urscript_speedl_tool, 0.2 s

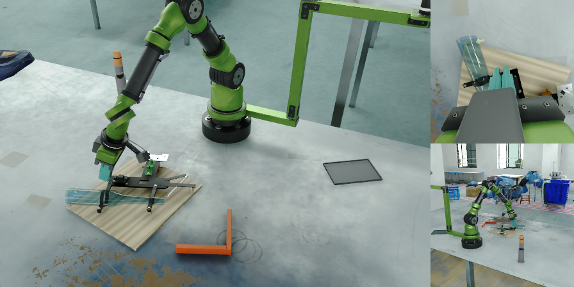R -303 722 828, -34 94 7, 18 -1 98, 6. Camera 787, 0 60 80, 100 0 0

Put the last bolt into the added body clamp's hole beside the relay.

speedl(in_tool([-0.010, -0.001, 0.027, 0.00, 0.00, 0.00]), a=5)
rq_move(255)
